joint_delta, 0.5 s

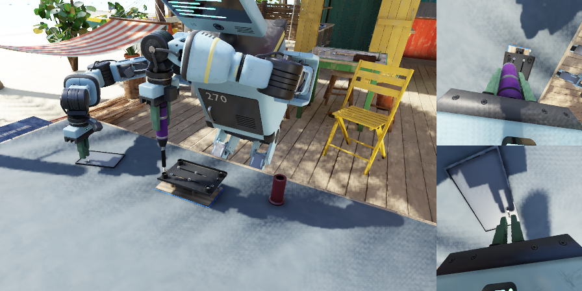R joints 103 57 -74 97 77 -92 113, 537 -358 35, 2 -5 -100, 96 26 0, 9. L joints 135 9 -84 78 102 -99 -19, 527 -4 237, 0 -4 -100, -100 0 0, 33. Torso joints 333. Base. Camera 1107 476 566, -78 -40 -47, -47 88 4

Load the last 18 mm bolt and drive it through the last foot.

R492498500497495505523501 L495502499508496505505467 B500500500
